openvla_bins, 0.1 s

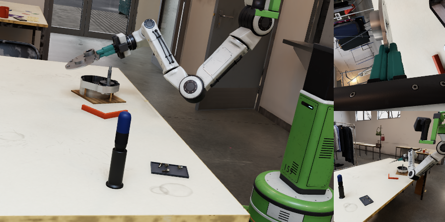R -281 -241 1953, -90 38 -23, 26 87 41, 5. Base. Camera 553, 17 -95 -27

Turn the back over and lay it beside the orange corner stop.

137 133 115 126 139 131 0 128 128 128
